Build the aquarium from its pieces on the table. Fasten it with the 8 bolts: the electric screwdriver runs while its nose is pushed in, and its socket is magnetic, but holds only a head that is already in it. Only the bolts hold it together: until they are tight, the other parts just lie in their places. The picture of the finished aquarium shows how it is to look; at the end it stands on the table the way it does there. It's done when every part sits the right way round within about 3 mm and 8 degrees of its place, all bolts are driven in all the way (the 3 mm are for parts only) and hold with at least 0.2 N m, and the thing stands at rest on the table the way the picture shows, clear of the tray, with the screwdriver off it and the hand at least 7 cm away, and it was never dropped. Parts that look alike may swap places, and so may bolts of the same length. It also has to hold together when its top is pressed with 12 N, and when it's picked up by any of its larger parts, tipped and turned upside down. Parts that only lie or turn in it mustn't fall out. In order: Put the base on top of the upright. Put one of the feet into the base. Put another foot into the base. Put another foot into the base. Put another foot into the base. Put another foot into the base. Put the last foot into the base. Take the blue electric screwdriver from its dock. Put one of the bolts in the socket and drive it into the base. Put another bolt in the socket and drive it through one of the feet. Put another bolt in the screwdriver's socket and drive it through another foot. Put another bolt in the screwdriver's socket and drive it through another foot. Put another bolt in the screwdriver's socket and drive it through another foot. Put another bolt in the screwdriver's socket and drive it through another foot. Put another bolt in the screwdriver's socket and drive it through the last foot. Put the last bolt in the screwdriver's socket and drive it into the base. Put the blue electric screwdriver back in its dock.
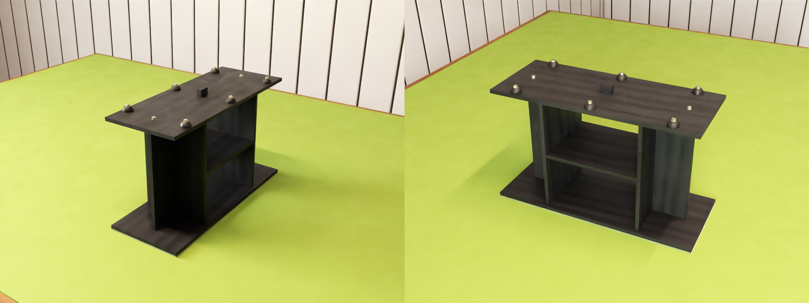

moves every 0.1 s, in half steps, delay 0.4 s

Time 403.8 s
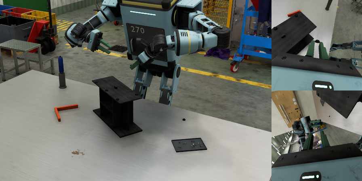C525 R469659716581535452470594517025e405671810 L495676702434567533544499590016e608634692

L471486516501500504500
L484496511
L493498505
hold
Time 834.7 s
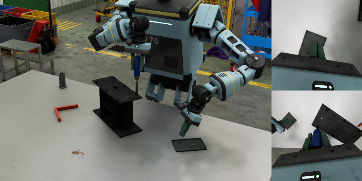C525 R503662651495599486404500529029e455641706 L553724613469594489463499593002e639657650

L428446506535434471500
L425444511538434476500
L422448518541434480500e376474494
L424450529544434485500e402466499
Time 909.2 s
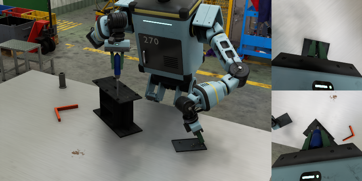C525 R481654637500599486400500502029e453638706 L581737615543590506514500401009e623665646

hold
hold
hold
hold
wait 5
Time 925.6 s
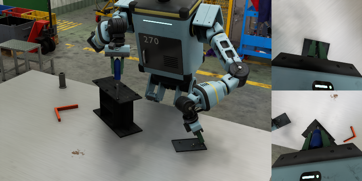C525 R481661638499599486400499502029e454643707 L581737615543590506514500401009e623665646

hold
R500510500
hold
hold
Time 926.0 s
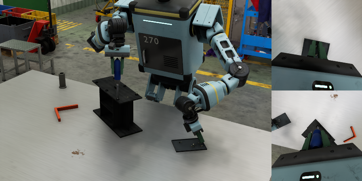C525 R481661638499599486400499502029e454643707 L581737615543590506514500401009e623665646

hold
hold
R500510500
hold
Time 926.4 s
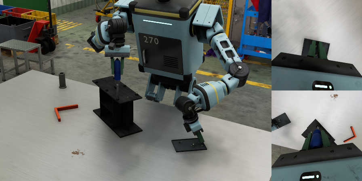C525 R481661638499599486400499502029e454643707 L581737615543590506514500401009e623665646

hold
R500512500
hold
hold
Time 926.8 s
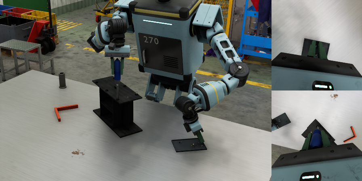C525 R481661638499599486400499502029e454644707 L581737615543590506514500401009e623665646

hold
hold
hold
hold
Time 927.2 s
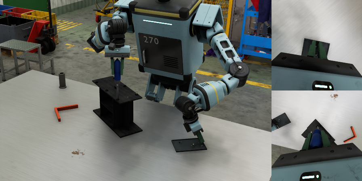C525 R481661638499599486400499502029e454644707 L581737615543590506514500401009e623665646

R500512498
hold
R500510500
hold
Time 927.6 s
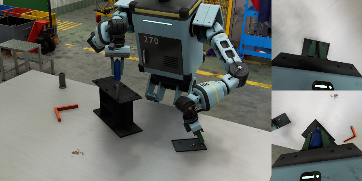C525 R481661638499599486400499502029e454644707 L581737615543590506514500401009e623665646

hold
hold
hold
R500512500
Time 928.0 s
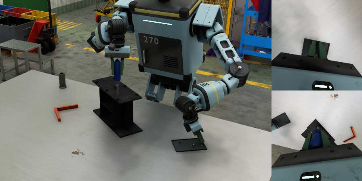C525 R481662637499599486400500501029e454644707 L581737615543590506514500401009e623665646

hold
hold
hold
hold
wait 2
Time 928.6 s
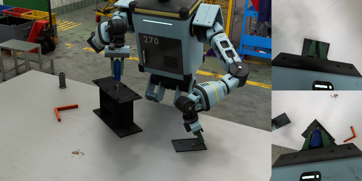C525 R481662638499599486400500502029e454644707 L581737615543590506514500401009e623665646

hold
hold
hold
hold
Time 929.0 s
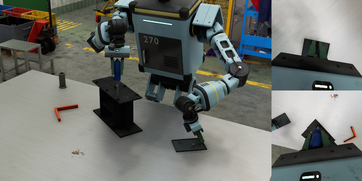C525 R481662638499599486400500502029e454644707 L581737615543590506514500401009e623665646

hold
hold
hold
hold
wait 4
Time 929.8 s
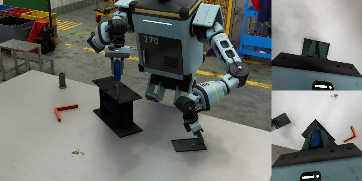C525 R481662638499599486400500502029e454644707 L581737615543590506514500401009e623665646

hold
hold
hold
hold
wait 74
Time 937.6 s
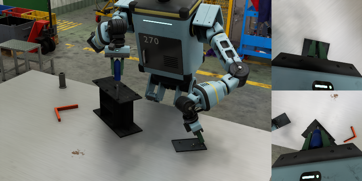C525 R481662638499599486400500502029e454644707 L581737615543590506514500401009e623665646

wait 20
L500502500
L498504498
L498506498
L498506500
L500506500
L500506498
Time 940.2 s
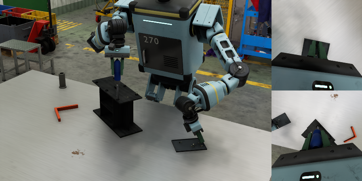C525 R481662638499599486400500502029e454644707 L581737615543590506514500401009e623665646

L498506498
hold
L498504500
L500506500
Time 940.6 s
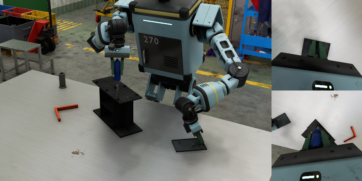C525 R481662638499599486400500502029e454644707 L581739615543590506514500401009e622665646

L500506498
L498504498
L500500500
hold
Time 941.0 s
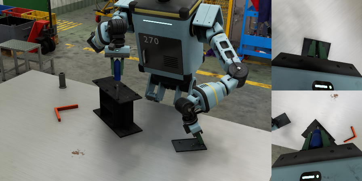C525 R481662638499599486400500502029e454644707 L581739615543590506514500401009e622666646

hold
hold
hold
hold
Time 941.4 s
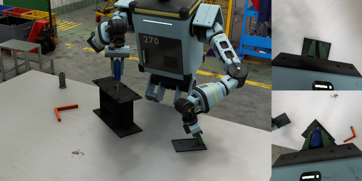C525 R481662638499599486400500502029e454644707 L581740615543590506514500401009e622666647

L500502498500500500497
hold
L500500500500500500497
hold
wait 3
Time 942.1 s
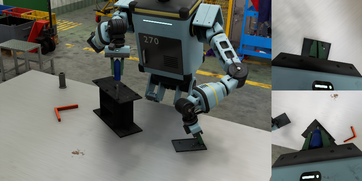C525 R481662638499599486400500502029e454644707 L581740615543590506514500401002e622666647

L500502498500500500504
hold
hold
hold
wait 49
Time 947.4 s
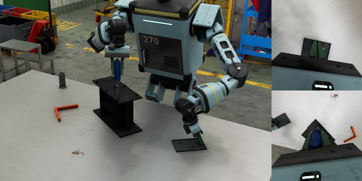C525 R481662638499599486400500502029e454644707 L581740615543590506514500401002e622666647

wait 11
L500494500
L500474500
L494450499500500502500
L476428505500504510500
L458418513498506521500
L437420521496508533500
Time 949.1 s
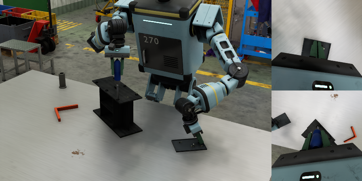C525 R481662638499599486400500502029e454644707 L581739615543590506514500401002e622666647

L424430526498512541500e522476498
L416432529498514543500
L414432529501512545500
L414432529501512545500
